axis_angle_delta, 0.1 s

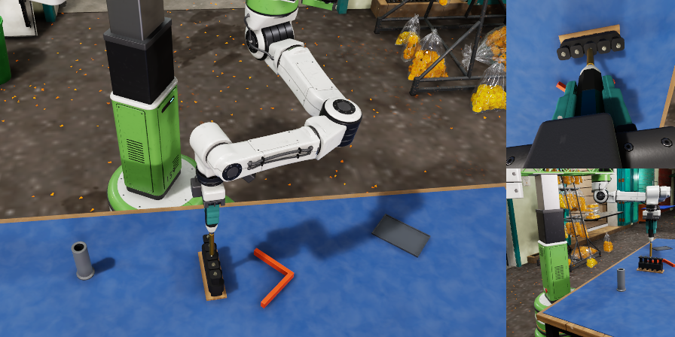R 370 -492 250, 0 0 -100, -55 83 0, 30. Base. Camera 751 -1339 1275, -23 69 -68, 93 36 5

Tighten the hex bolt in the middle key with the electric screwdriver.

position: 0.0 0.0 -0.3; rotation: -0.20 0.98 0.08 0.1; gripper: 0.0
base: 0.0 0.0 0.0
